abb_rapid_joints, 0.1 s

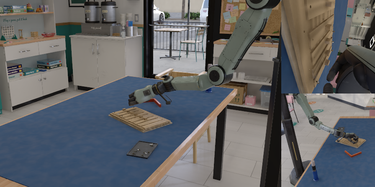R joints 54 21 57 64 -37 -145, 581 -500 48, 44 -72 -53, 85 52 0, 0, tips 22 43 129, 24 70 130, 8 53 89, -13 49 80. Torso joints 705. Base. Camera 757 1294 637, -12 -95 -28, -99 12 -1
MoveAbsJ [53.8,20.9,57.1,64.0,-37.2,-145.3], vmax, fine, tool0;
g_MoveTo 0.0;
Set_thumb [21.8,43.2,128.6];
Set_index [24.3,69.8,130.3];
Set_middle [8.2,52.6,89.0];
Set_ring [-13.3,48.6,79.8];
Set_torso [705.5];
Set_base [0.0,0.0,0.0];

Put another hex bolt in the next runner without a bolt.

MoveAbsJ [53.6,20.6,57.7,63.6,-37.2,-144.7], vmax, fine, tool0;
Set_thumb [21.9,42.7,128.5];
Set_index [23.9,69.8,130.2];
Set_middle [8.2,52.7,89.1];
Set_ring [-13.2,48.6,79.9];
